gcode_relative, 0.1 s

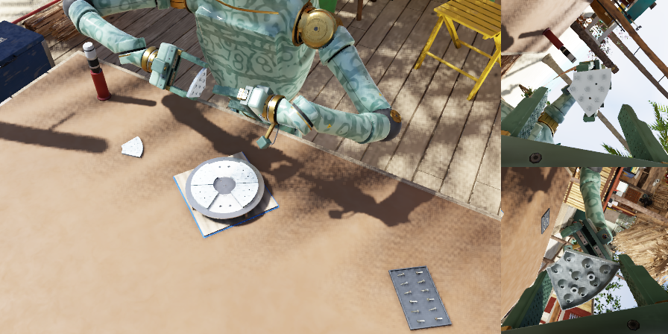R 436 44 281, -2 99 -11, -59 7 80, 78. L 448 139 274, 2 -99 -14, 54 -11 83, 82. Base. Camera 1157 626 976, -57 -34 -75, -51 86 0

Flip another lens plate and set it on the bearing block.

T1 G91 G1 X2.0 Y5.2 Z3.6 A1.6 B1.3 C-0.8 S71.7
T2 G91 G1 X0.9 Y-4.9 Z4.2 A-1.9 B-0.7 C-0.4 S82.4
